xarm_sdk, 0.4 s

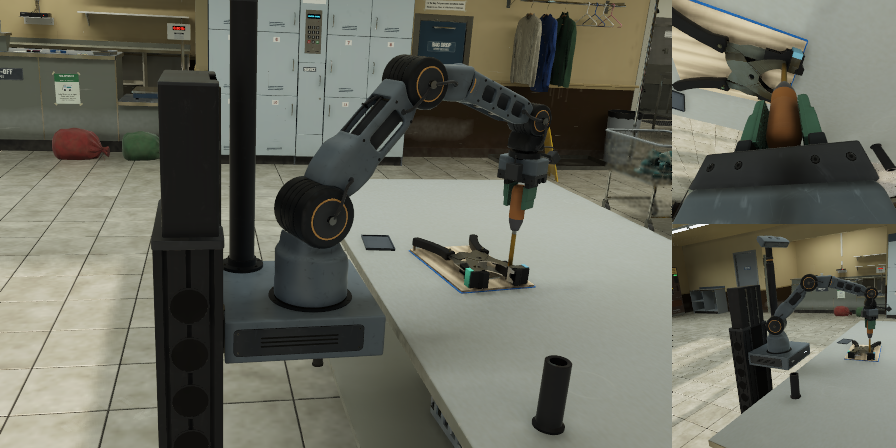R 564 194 198, 1 0 -100, 54 -84 0, 34. Base. Camera -151 -1150 567, 20 93 -29, 98 -20 5
arm.set_servo_cartesian([564.0, 194.3, 197.6, 179.8, -0.3, 33.0])
arm.set_gripper_position(308)
base.move(0.0, 0.0, 0.0)

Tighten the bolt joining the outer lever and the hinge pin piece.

arm.set_servo_cartesian([564.0, 194.4, 192.7, 179.9, -0.2, 33.0])
arm.set_gripper_position(218)
